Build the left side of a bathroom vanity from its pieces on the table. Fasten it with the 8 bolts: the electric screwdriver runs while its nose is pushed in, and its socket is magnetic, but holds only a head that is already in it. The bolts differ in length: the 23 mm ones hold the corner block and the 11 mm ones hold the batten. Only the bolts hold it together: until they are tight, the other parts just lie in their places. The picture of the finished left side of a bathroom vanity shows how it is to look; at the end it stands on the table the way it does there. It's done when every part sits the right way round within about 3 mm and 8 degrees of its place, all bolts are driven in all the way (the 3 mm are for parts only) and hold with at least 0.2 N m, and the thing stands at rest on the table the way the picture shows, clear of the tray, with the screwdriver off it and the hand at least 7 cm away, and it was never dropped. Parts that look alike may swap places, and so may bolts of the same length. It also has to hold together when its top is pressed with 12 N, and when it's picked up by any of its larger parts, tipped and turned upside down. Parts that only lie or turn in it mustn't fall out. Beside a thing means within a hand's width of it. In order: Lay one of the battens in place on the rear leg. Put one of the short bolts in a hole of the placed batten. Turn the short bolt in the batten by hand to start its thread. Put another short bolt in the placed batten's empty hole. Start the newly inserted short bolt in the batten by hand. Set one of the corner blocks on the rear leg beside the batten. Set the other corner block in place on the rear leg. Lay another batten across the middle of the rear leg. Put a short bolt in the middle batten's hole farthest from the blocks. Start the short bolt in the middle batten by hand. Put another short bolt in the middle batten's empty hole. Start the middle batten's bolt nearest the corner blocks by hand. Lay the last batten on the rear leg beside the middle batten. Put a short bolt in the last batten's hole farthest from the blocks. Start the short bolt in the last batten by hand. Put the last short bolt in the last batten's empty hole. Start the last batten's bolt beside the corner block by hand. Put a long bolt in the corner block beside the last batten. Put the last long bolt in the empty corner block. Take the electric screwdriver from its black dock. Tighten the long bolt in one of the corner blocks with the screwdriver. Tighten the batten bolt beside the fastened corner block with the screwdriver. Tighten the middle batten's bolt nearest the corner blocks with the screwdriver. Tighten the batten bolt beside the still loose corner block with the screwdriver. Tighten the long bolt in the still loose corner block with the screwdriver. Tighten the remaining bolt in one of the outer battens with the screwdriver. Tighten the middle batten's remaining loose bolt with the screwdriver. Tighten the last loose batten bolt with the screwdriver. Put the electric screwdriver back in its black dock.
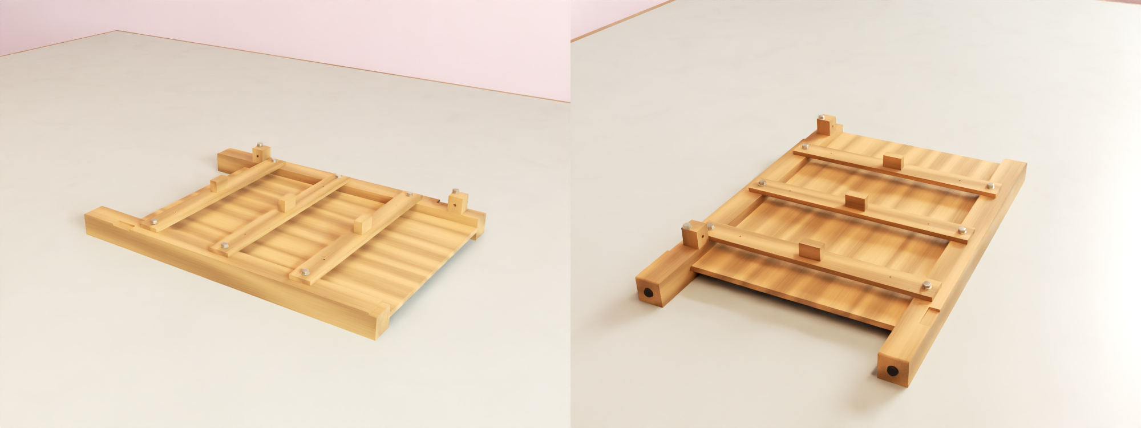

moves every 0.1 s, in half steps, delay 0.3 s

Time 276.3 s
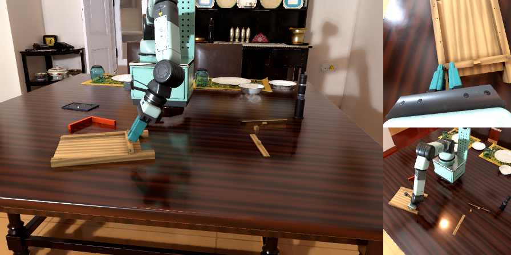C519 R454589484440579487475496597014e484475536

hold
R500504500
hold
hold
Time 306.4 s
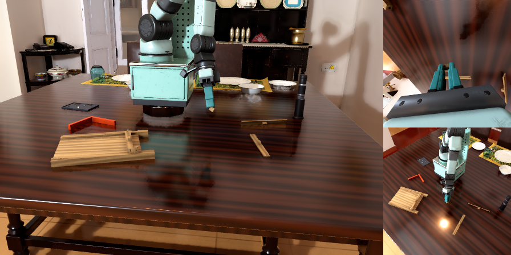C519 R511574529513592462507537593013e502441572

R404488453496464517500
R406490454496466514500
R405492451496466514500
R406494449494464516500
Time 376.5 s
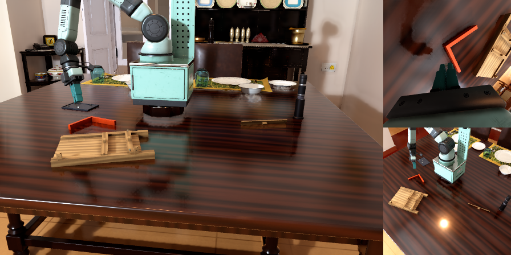C519 R383583572527591467564458436006e388452605

R556500410524524485500
R559504412524526485500
R560510410526528486500
R559518415529530488500
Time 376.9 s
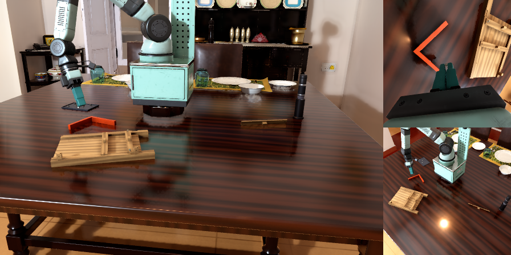C519 R393582552533592476547463420006e397452582

R567522415535534487500
R561532427537534488500
R552540441534534492500
R537542462525526495500
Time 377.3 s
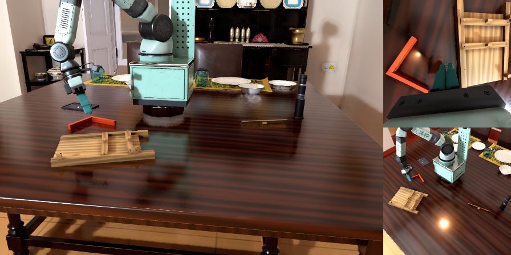C519 R407585534538592489525478406006e410457560

R524540482514514497500
R509526494
R503510499
hold
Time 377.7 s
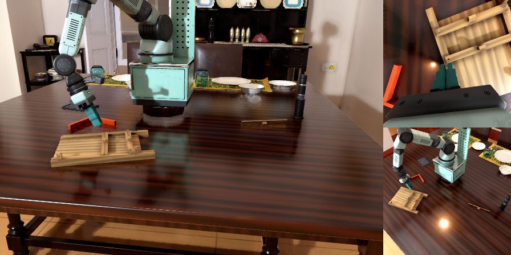C519 R417593523542591501503499400006e418467547

hold
hold
hold
hold
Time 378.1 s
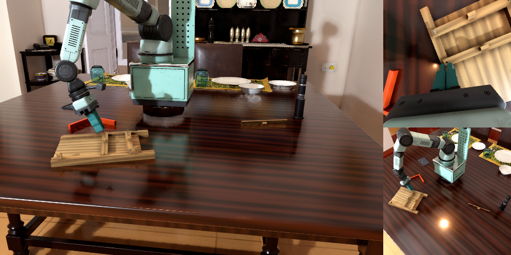C519 R418595523542591501503500400006e418468546

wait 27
R501500498
R504500498
R508502498
R510502499
R510502499
hold
hold
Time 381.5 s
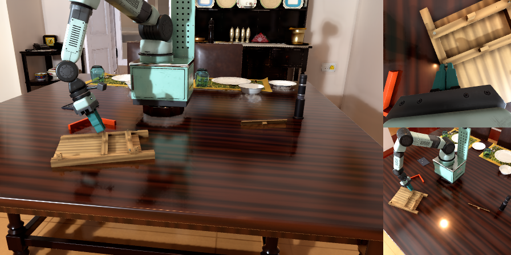C519 R419595522542591501503500400006e418468546

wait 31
R500502500
hold
R501502498
R500504500
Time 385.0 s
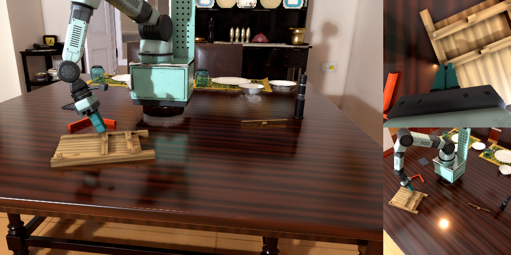C519 R420595522542591501503500400006e419468546

hold
R500502500
hold
R500502500
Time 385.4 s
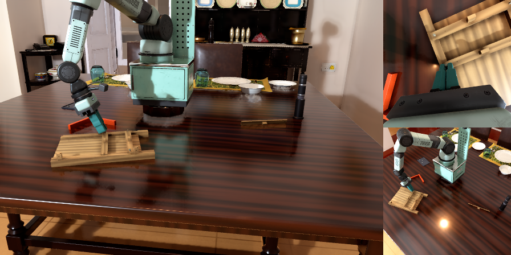C519 R420596522542591501503500400006e418468546

R500504500
hold
hold
R500502500
hold
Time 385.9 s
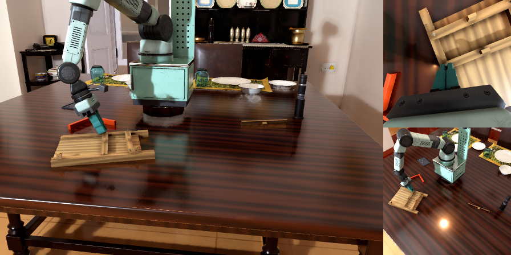C519 R420597522542591501503500400006e418469545

R500502500
R500500500
hold
hold
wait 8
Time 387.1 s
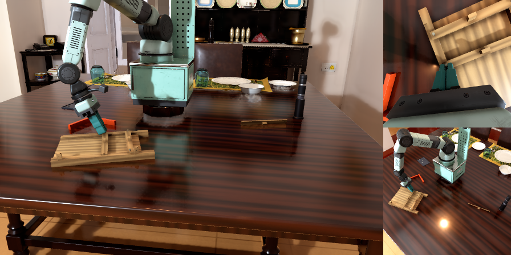C519 R420597522542591501503500400006e418469545

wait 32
R502498501
R502498501499500497500
hold
R500500500
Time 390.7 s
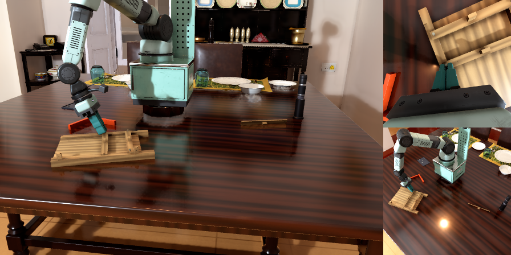C519 R420597522542591501503500400006e418469545

hold
hold
hold
hold
hold
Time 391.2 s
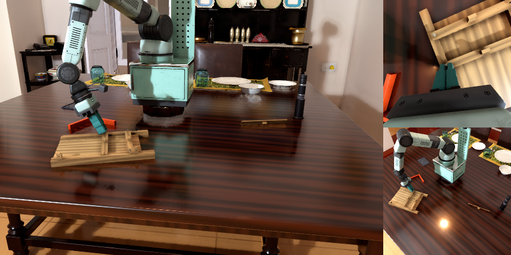C519 R420597522543590501503499400006e418469546

hold
R500500500500500500514
R500500500500500500505
hold
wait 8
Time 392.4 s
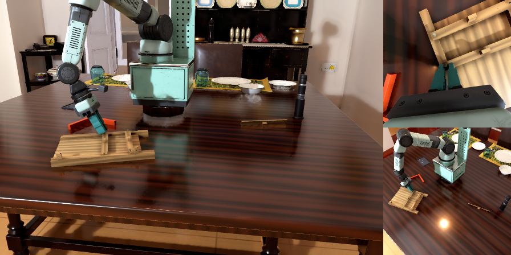C519 R420597522543590501503499400011e418469546

hold
hold
hold
hold
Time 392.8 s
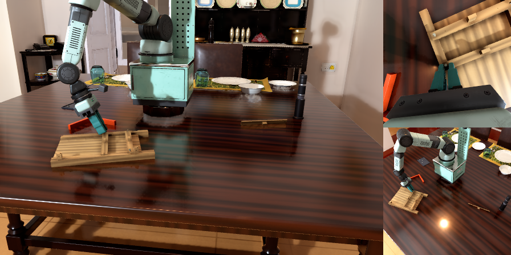C519 R420597522543590501503499400011e418469546

hold
hold
hold
hold
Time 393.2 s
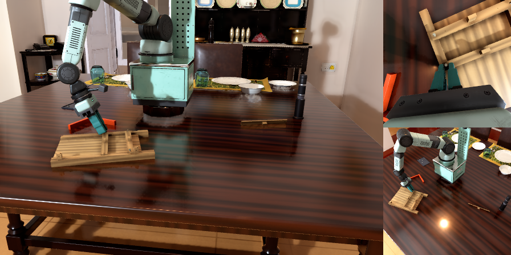C519 R420597522543590501503499400011e418469546

hold
hold
hold
hold
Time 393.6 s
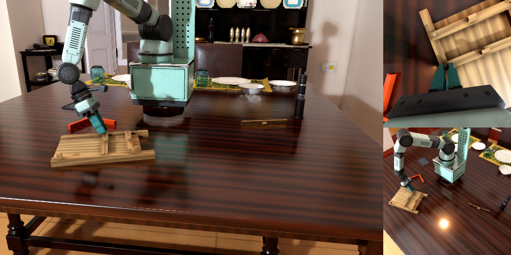C519 R420597522543590501503499400011e418469546

hold
hold
hold
hold
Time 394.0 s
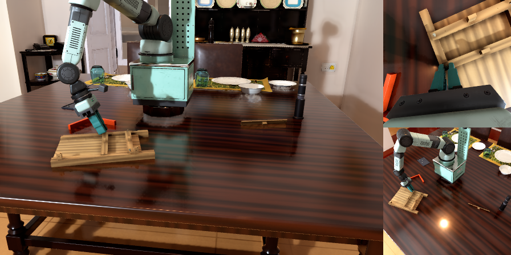C519 R420597522543590501503499400011e418469546

hold
hold
hold
hold
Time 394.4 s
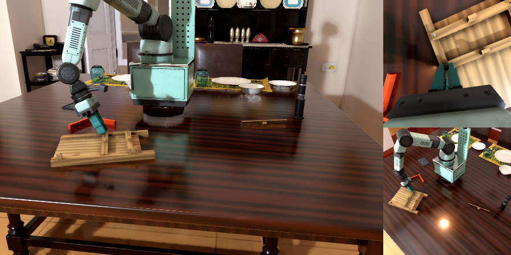C519 R420597522543590501503499400011e418469546

hold
hold
hold
hold
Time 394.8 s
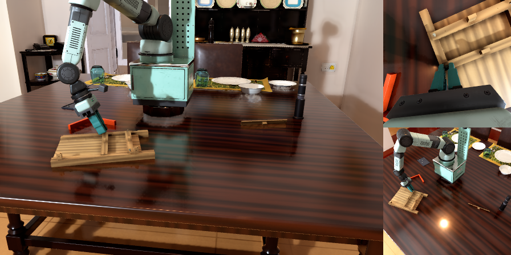C519 R420597522543590501503499400011e418469546

hold
hold
hold
hold
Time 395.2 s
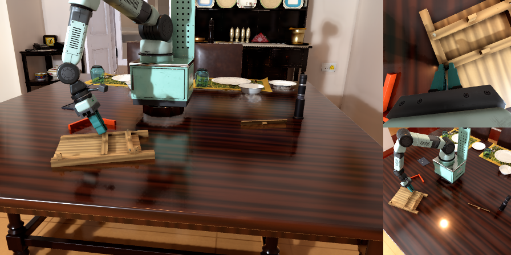C519 R420597522543590501503499400011e418469546

hold
hold
hold
hold
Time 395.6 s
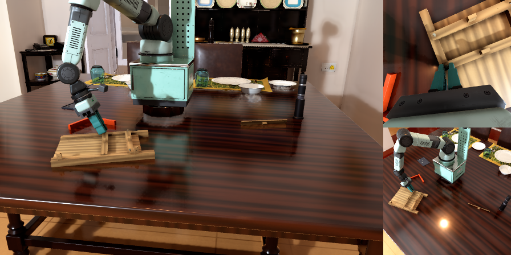C519 R420597522543590501503499400011e418469546

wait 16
R497494501499500504500
R493480500501500510500
R494472498502500518509
R499472497502500530500
R506480499502500537500
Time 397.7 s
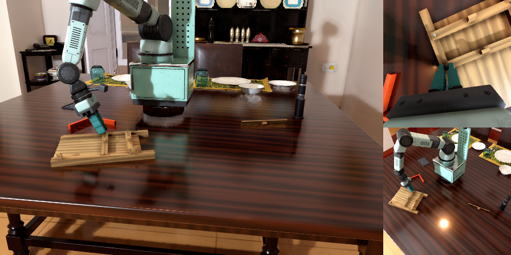C519 R420596522541591500503499400011e420467546

R509490501502500537500
R511504502500500536500
R509518501498500532500
R506520502496482524500
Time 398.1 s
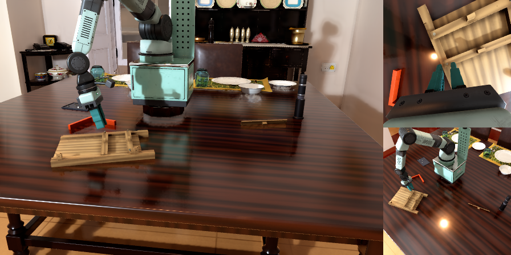C519 R420591522520598501503501400020e434458545

R502512501499444512500
R502504501501414503500
R500500500500406500500
R499500502500406500500
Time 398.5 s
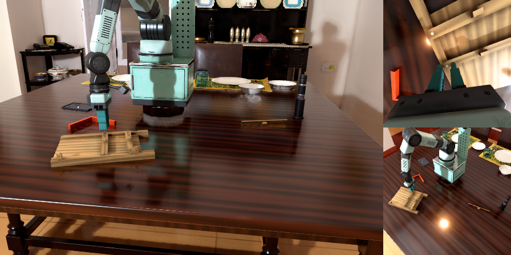C519 R421594522500600500513500401020e442459542

R500500500500406500500
R500500500500406500500
R500500500500408500500
R500500500500408500500
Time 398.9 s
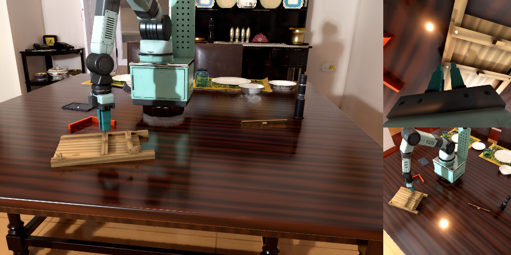C519 R421594522500600500574500433020e436458544

R500500500500406500500
R500500500500404500500
R500500500500406500500
R500500500500408500500
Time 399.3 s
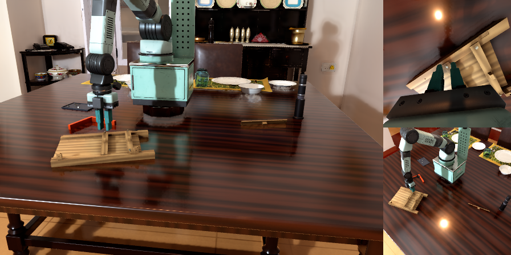C519 R421594522499600500600501497020e432458546

R500500500500408500500
R500500500500406500500
R500500500500406500500
R500500500500406500500
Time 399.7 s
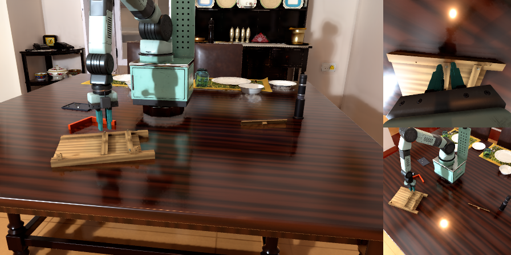C519 R421594522500600499577501563020e427458548

R500500500500408500500
R500500500500404500500
R500500500500406500500
R500500500500406500500
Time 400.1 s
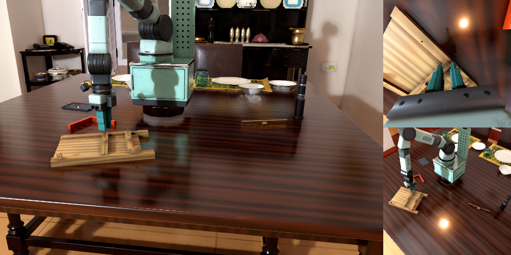C519 R422594522500600499518501598020e421458551

R500500500500408500500
R500500500500406500500
R500500500500406500500
R500500500500416500500
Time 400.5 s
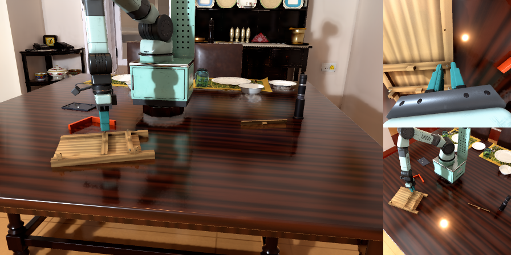C519 R422594522500600500449500586020e414460554

R500500500500452500500
hold
hold
hold
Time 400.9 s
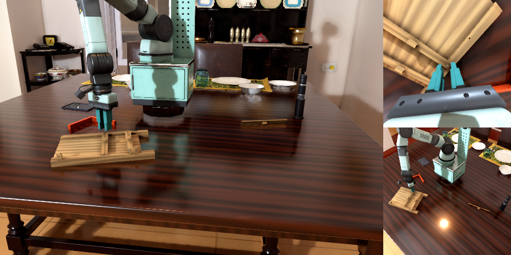C519 R422594522500600500407500538020e408462557

Re492504504
hold
hold
hold
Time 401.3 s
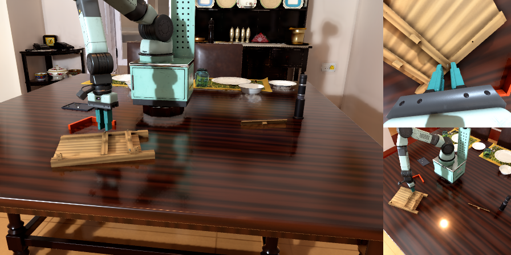C519 R422594522500600500407500537020e408462557

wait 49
R500500500500528500500
R500500500500568500500
R500500500500588500500
R498500499500594500500
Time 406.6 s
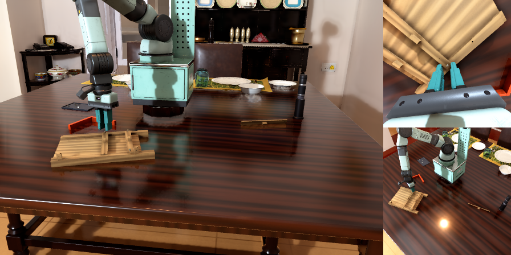C519 R422594522500600500408500540020e408462557

R500500500500594500500
R500500500500596500500
R500498500500596500500
R500498500500594500500
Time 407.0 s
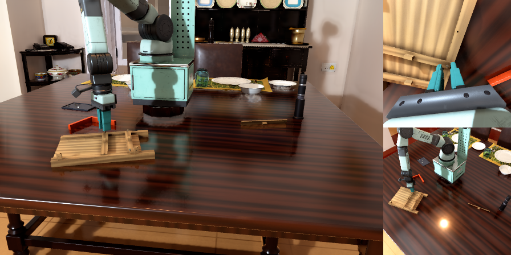C519 R421594522500600500451500587020e415460553

R500500500500596500500
R500502500500594500500
R500502500500584500500
R500506500500546500500
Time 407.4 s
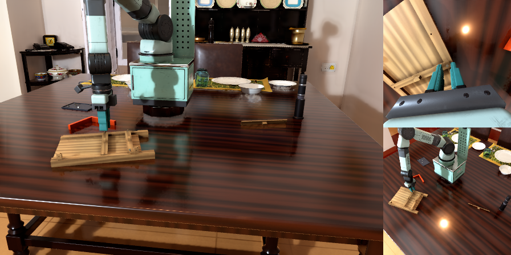C519 R422594522500600499520501598020e421458551

R500510500
R497512501502502501500
R499510502
R500508500
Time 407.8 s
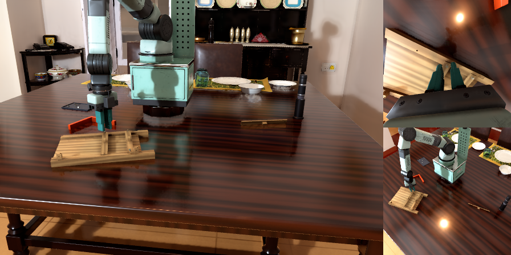C519 R421595522500600499564501577020e424459548

R500506500500498500486
hold
hold
hold
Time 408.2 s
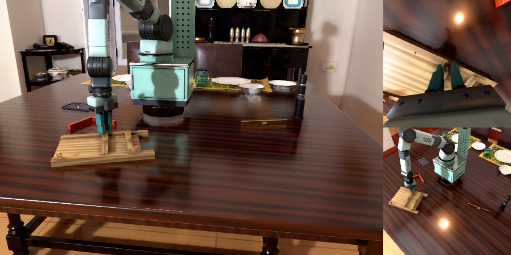C519 R421597522499600500564500577020e425460547

hold
hold
R500500500500500500497
hold
hold
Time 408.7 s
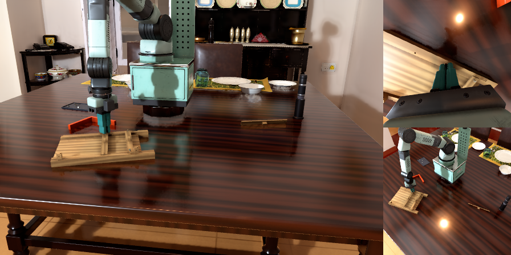C519 R421597522499600500563500577007e425461547

hold
hold
hold
hold
hold
